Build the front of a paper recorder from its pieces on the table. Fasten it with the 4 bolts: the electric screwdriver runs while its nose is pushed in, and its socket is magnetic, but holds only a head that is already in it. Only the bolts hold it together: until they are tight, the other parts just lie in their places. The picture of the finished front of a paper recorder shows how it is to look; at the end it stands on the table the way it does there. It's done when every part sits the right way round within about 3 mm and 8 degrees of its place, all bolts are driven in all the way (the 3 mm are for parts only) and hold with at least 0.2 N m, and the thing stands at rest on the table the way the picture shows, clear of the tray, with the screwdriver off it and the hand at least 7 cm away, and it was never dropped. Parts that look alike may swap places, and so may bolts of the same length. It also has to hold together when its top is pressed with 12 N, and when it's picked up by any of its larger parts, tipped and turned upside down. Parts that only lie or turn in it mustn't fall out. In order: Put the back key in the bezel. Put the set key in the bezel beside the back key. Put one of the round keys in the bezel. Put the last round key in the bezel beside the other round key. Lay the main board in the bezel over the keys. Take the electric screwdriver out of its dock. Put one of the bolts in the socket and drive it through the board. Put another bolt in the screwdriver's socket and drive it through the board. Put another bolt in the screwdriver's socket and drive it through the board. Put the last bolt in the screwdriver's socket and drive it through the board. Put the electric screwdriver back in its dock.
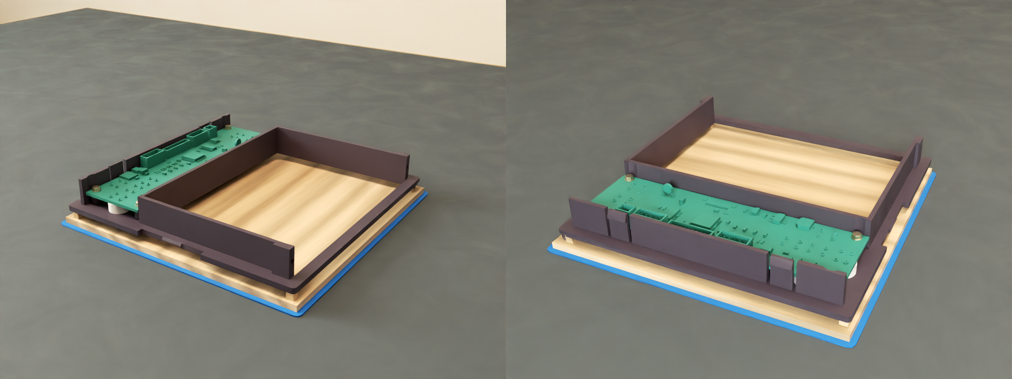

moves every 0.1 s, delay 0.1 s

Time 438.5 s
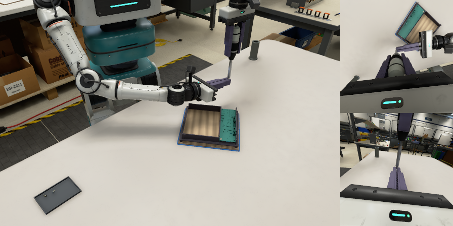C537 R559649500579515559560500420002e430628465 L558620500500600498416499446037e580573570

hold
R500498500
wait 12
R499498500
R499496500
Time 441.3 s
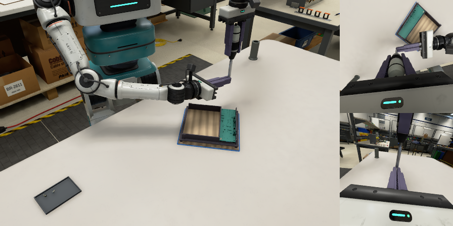C537 R559648500579515559560500420002e430628464 L558619500501600499416500446037e580573570

hold
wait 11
R500500500500500500514
R500500500500500500510
hold
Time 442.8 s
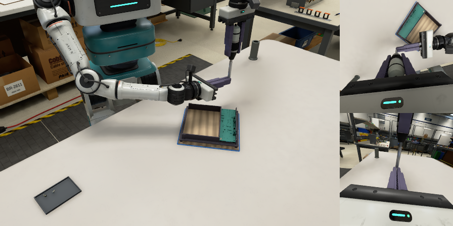C537 R559649500579514559560500420002e430628465 L558620500501600499416500446037e580573570

hold
hold
hold
hold
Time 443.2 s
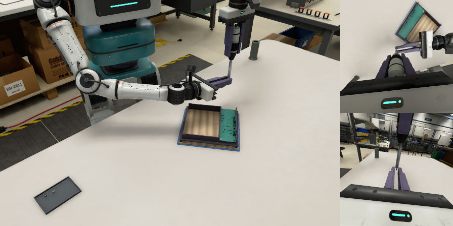C537 R559649500579514559560500420012e430628465 L558620500500600499416499446037e580573570

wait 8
R499500500
R495502497
R492504494
R491504493
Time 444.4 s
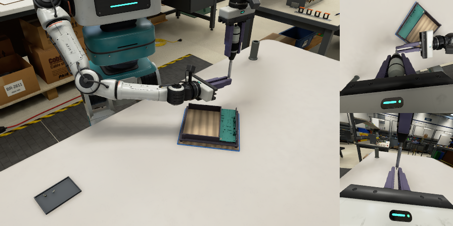C537 R558649500579514559560500420012e430629465 L558620500500600499416499446037e580573570

R492504494
hold
R498500499
hold
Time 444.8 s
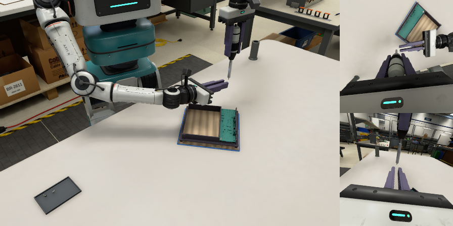C537 R555651497579514559560500420012e427630464 L558620500500600499416499446037e580573570

hold
hold
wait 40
R494500494499500501500
R487501487498500502500
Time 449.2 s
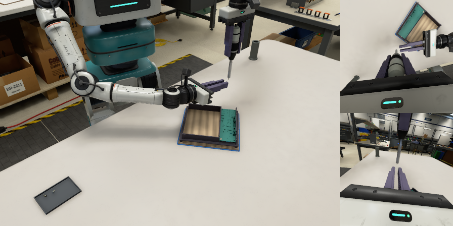C537 R555650497579515559560500420012e427630463 L558620500500600499416499446037e580573570

R487504477493499507500
R493507471486498514496e504460461 L500499499
R497508466481497520500 L502503493500504500500
R497508462480497522500 L505508484500509500500
